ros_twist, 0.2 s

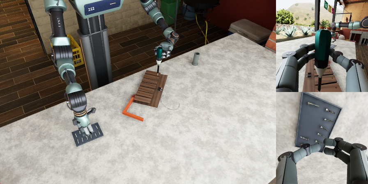R 582 -384 49, 6 -6 -100, 96 27 4, 6, tips 0 -12 129, 12 11 130, -12 11 131. L 402 223 200, 49 -87 5, -87 -49 1, 27, tips 0 23 145, 12 -21 147, -12 -21 146. Base. Camera 1252 -496 964, -59 39 -70, 55 84 0

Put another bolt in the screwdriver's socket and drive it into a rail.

right_twist: {linear: {x: 0.000, y: 0.000, z: 0.000}, angular: {x: 0.00, y: 0.00, z: 0.00}}
right_gripper: {position: 0.006}
right_thumb: {thumb_x: 0.000, thumb_y: 0.000, thumb_z: 0.000}
right_index: {index_x: 0.000, index_y: 0.000, index_z: 0.000}
right_middle: {middle_x: 0.000, middle_y: 0.000, middle_z: 0.000}
left_twist: {linear: {x: 0.005, y: -0.016, z: -0.008}, angular: {x: 0.00, y: 0.00, z: 0.00}}
left_gripper: {position: 0.012}
left_thumb: {thumb_x: 0.000, thumb_y: 0.000, thumb_z: 0.000}
left_index: {index_x: 0.000, index_y: 0.000, index_z: 0.000}
left_middle: {middle_x: 0.000, middle_y: 0.000, middle_z: 0.000}
cmd_vel: {linear: {x: 0.000, y: 0.000}, angular: {z: 0.00}}
